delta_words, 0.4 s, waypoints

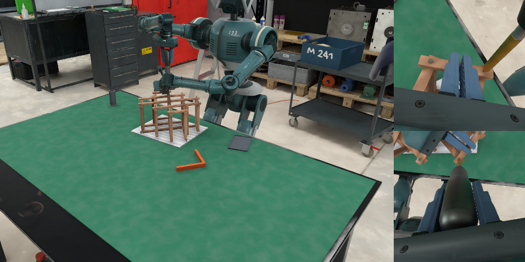R -153 477 1807, 0 100 1, -93 0 36, 34. L -187 635 1791, -24 52 82, 96 0 28, 4. Base. Camera 821, 0 44 90, 100 -1 0

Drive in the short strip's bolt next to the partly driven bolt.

R left 1 down 4 near 1 tipaway 0 close 34 L down 6 tipnear 1 open 3 B500500500
